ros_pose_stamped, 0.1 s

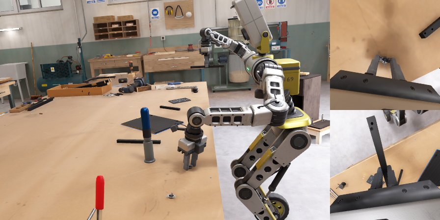R 320 -385 284, 0 -1 -100, 22 97 -1, 14. L 410 529 15, 17 -15 -97, -64 -77 0, 32. Base. Camera 333 1563 521, 14 -96 -26, -99 -13 -8
right_pose: {position: {x: 0.3199, y: -0.3845, z: 0.2836}, orientation: {x: -0.112, y: -0.994, z: 0.003, w: 0.001}}
right_gripper: {position: 0.0137}
left_pose: {position: {x: 0.4105, y: 0.5288, z: 0.0147}, orientation: {x: 0.935, y: -0.337, z: 0.106, w: 0.040}}
left_gripper: {position: 0.0319}
base: {forward: 0.0000, left: 0.0000, turn_left: 0.000}

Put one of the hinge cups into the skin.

right_pose: {position: {x: 0.3199, y: -0.3846, z: 0.2837}, orientation: {x: -0.112, y: -0.994, z: 0.003, w: 0.001}}
right_gripper: {position: 0.0000}
left_pose: {position: {x: 0.4113, y: 0.5283, z: 0.0277}, orientation: {x: 0.934, y: -0.337, z: 0.106, w: 0.041}}
left_gripper: {position: 0.0256}
